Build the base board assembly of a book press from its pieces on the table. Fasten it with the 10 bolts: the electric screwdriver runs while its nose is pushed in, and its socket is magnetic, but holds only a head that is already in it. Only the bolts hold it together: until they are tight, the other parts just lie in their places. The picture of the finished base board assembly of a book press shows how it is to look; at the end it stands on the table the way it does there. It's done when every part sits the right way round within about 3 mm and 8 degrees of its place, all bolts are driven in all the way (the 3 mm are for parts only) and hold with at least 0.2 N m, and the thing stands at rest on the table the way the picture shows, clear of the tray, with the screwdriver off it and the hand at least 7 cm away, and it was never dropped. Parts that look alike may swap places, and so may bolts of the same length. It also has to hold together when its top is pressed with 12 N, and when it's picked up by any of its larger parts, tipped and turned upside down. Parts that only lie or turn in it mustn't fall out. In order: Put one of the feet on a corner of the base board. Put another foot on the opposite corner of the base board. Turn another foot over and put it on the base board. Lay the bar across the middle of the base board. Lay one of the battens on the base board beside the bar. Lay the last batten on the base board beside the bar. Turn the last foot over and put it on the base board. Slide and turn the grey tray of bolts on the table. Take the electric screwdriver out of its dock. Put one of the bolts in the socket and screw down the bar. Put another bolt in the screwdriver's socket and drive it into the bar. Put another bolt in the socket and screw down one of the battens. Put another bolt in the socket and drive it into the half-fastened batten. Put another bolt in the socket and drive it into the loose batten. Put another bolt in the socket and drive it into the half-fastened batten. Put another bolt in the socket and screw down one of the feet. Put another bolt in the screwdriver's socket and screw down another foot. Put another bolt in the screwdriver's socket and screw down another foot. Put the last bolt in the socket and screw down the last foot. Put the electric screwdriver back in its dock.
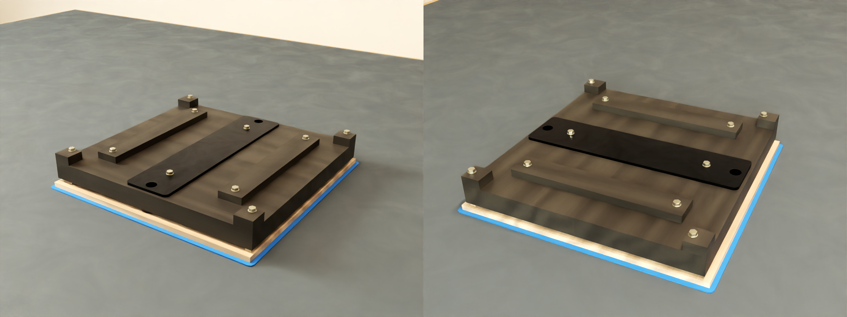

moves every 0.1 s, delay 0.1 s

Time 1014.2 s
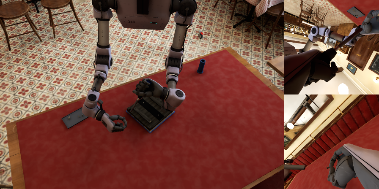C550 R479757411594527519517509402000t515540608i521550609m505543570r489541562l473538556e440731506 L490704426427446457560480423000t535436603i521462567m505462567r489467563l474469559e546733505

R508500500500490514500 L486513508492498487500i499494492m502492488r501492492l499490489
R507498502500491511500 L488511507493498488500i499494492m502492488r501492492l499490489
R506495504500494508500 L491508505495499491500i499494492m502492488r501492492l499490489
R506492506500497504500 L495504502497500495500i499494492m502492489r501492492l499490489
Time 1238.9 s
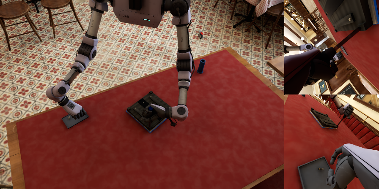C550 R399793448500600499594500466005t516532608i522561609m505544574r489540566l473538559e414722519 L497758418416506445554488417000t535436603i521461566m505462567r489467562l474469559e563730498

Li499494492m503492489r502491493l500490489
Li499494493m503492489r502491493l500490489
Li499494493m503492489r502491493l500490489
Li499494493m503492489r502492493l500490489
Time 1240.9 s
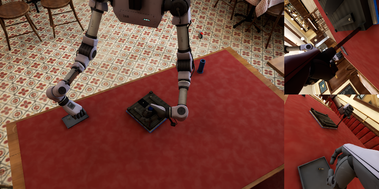C550 R399793448500600499594500466005t516532608i522561609m505544574r489540566l473538559e414722519 L497758418416506445554488417000t535436603i521461566m505462567r489467562l474469559e563730498

Li499494493m503492490r502491493l500490489
Li499494493m503492489r502492493l500490489
Li499494493m503492489r502492493l500490489
Li499494493m503492489r502492493l500490489
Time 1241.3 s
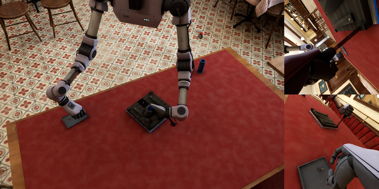C550 R399793448500600499594500466005t516532608i522561609m505544574r489540566l473538559e414722519 L497758418416506445554488417000t535436603i521461566m505462567r489467562l474469559e563730498

Li499494493m503492489r502492493l500490489
Li499494493m503492489r502492492l500490489
Li499494492m503492489r502492492l500490489
Li499494492m503492489r502491493l500490489
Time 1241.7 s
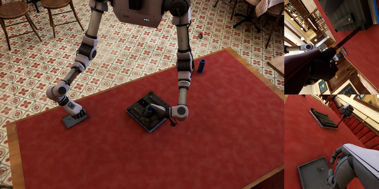C550 R399793448500600499594500466005t516532608i522561609m505544574r489540566l473538559e414722519 L497758418416506445554488417000t535436603i521461566m505462567r489467562l474469559e563730498

Li499494493m503492489r502491493l500490489
Li499494493m503492489r502491493l500490489
Li499494493m503492489r502492493l500490489
Li499494493m503492489r502492493l500490489
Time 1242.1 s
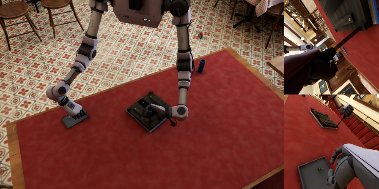C550 R399793448500600499594500466005t516532608i522561609m505544574r489540566l473538559e414722519 L497758418416506445554488417000t535436603i521461566m505462567r489467562l474469559e563730498

Li499494493m503492489r502492493l500490489
Li499494493m503492489r502492493l500490489
R501504502500499500500 Li499494493m503492489r502492492l500490489
R501510505500498500500 Li499494492m503492489r502492492l500490489
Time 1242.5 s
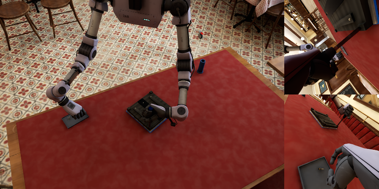C550 R399793448500600499594500466005t516532608i522561609m505544574r489540566l473538559e414722519 L497758418416506445554488416000t535436603i521461566m505462567r489467562l474469559e563730498

R502514507500497500500 Li499494492m503492489r502491493l500490489
R502515507500496500500 Li499494493m503492490r502491493l500490489
R501513505 Li499494493m503492490r502491493l500490489
R500510502 Li499494493m503492489r502492493l500490489
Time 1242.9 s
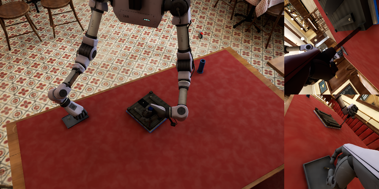C550 R399799451500600499595500470005t516532608i522561609m505544574r489540566l473538559e414722518 L497758418416506445554488417000t535436603i521461566m505462567r489467562l474469559e563730498

R501509501 Li499494492m503492489r502492493l500490489
R501506501 Li499494493m503492489r502492493l500490489
R500504501 Li499494493m503492489r502492492l500490489
R500504501t500502500 Li499494493m503492489r502492492l500490489
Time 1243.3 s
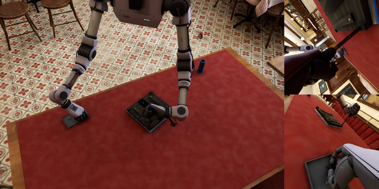C550 R399802451500600499595500470005t516532608i522561609m505544574r489540566l473538559e414721517 L497758418416506445554488417000t535436603i521461566m505462567r489467562l474469559e563730498

Rt500505500i500497500 Li499494493m503492489r502491493l500490489
R501502501t500505501i500496501 Li499494493m503492490r502491493l500490489
Ri500496501 Li499494493m503492490r502491493l500490489
Rt500502501i500496501 Li499494492m503492489r502492493l500490489
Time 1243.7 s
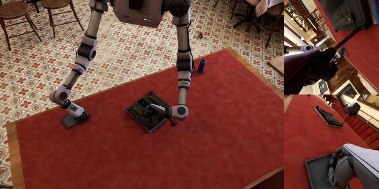C550 R399802451500600499595500470000t516537608i522557609m505544574r489540566l473538559e414721516 L497758418416506445554488417000t535436603i521461566m505462567r489467562l474469559e563730498

Rt500502500i500495500 Li499494492m503492489r502492493l500490489
Rt499503500i499495500 Li499494493m503492489r502492493l500490489
Ri500496500 Li499494493m503492489r502492493l500490489
R501501501t500499500i500499500 Li499494493m503492489r502492493l500490489
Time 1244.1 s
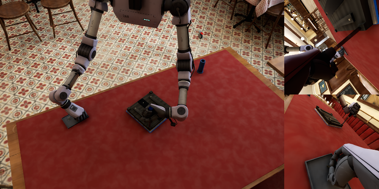C550 R399802451500600499595500470000t516540608i521552609m505544574r489540566l473538559e414721516 L497758418416506445554488416000t535436603i521461566m505462567r489467562l474469559e563730498

Rt501507496i499493495m500500498r500500498l500500499 Li499494493m503492489r502492492l500490489
Rt503514491i499486489m500500497r500500497l500500497 Li499494493m503492489r502492492l500490489
Rt504519488i499483486m500500497r500500497 Li499494492m503492489r502491493l500490489
Rt504515491i499486489m500500497r500500497l500500498e500504502 Li499494492m503492489r502491493l500490489
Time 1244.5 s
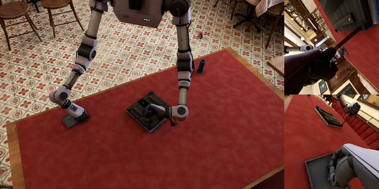C550 R399802451499600499595500470000t514541607i521551608m505544572r489540564l473538557e414721516 L497758418416506445554488417000t535436603i521461566m505462567r489467562l474469559e563730498

Rt504512494i499489492m500500497r500500497l500500498 Li499494493m503492489r502491493l500490489
R500500502t504508496i499491494m500500497r500500497l500500498 Li499494493m503492489r502492493l500490489
R500499502t504505497i500494496m500500497r500501498l500501498 L501504502i499494493m503492489r502492493l500490489
R500498501t503502499i500497498m500500499 Li499494493m503492489r502492493l500490489
